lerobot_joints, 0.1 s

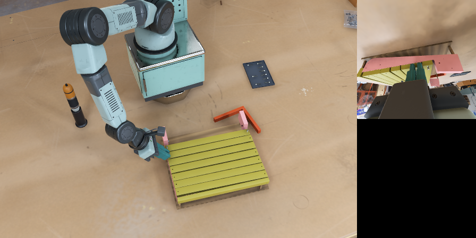R joints 50 56 21 116 25 30 39, 365 -129 74, 7 55 -83, -99 13 0, 6. Camera 1105 -281 1219, -60 17 -78, 33 94 -5
{"j1.pos": 50.0, "j2.pos": 55.8, "j3.pos": 21.3, "j4.pos": 115.6, "j5.pos": 24.6, "j6.pos": 29.9, "j7.pos": 38.5, "grip.pos": 7}

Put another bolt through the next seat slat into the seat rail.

{"j1.pos": 47.2, "j2.pos": 55.0, "j3.pos": 17.9, "j4.pos": 115.6, "j5.pos": 30.2, "j6.pos": 31.2, "j7.pos": 33.8, "grip.pos": 6}
